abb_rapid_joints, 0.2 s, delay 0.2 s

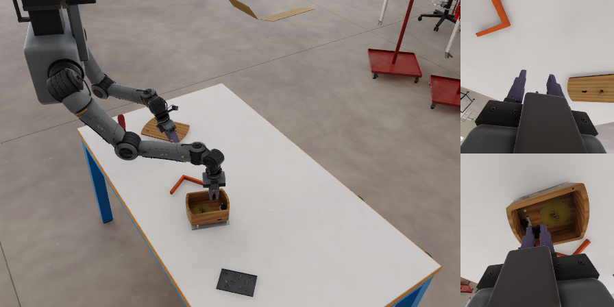R joints 29 8 14 60 28 -91 54, 560 -435 901, 0 0 -100, -99 14 0, 15. L joints 14 6 -40 93 -35 -83 -78, 450 -10 910, 31 -6 -95, -40 89 -19, 44. Torso joints 568. Base. Camera 251 -1757 2277, 21 74 -64, 97 -25 3
T_ROB_R: MoveAbsJ [29.5,8.3,13.8,60.4,28.0,-90.9,54.2], vmax, fine, tool0;
T_ROB_R: g_MoveTo 14.9;
T_ROB_L: MoveAbsJ [14.1,5.7,-40.1,93.0,-35.3,-82.5,-78.2], vmax, fine, tool0;
T_ROB_L: g_MoveTo 44.2;
Set_torso [568.3];
Set_base [0.0,0.0,0.0];

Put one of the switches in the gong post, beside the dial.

T_ROB_R: MoveAbsJ [30.4,7.0,16.7,54.4,26.4,-84.6,54.0], vmax, fine, tool0;
T_ROB_R: g_MoveTo 8.1;
